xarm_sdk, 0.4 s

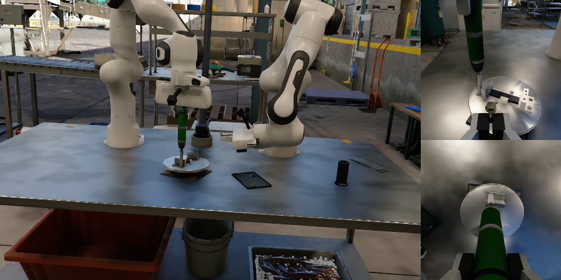R 458 -36 1000, 1 -1 -100, -26 -97 1, 30. L 428 113 917, 0 -99 -10, -100 0 0, 3. Camera 1883 149 1309, -96 -6 -27, -7 100 4
right.set_servo_cartesian([458.1, -36.2, 999.9, 179.6, -0.5, -15.1])
right.set_gripper_position(318)
left.set_servo_cartesian([428.4, 112.9, 916.5, -179.9, -84.0, -90.3])
left.set_gripper_position(28)

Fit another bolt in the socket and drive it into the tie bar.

right.set_servo_cartesian([457.1, -35.5, 1012.3, 179.7, -0.6, -15.1])
right.set_gripper_position(2)
left.set_servo_cartesian([428.4, 113.0, 916.5, -180.0, -84.0, -90.2])
left.set_gripper_position(3)
